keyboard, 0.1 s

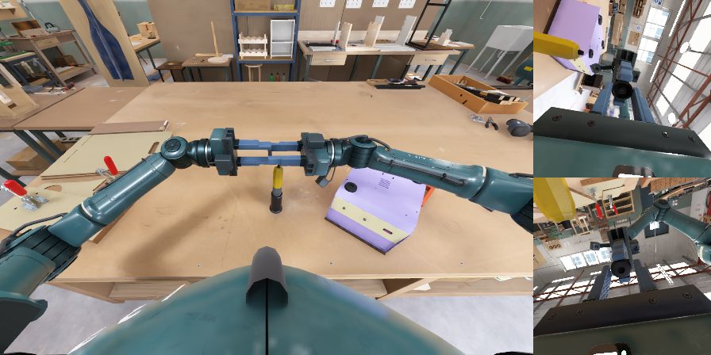R 15 267 338, -100 0 -1, 1 0 -100, 40. L -1 267 339, 100 1 0, 1 -100 0, 34. Base. Head 0 46. Camera 558, 0 72 69, 100 0 0

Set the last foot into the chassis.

R> x2 L> x5
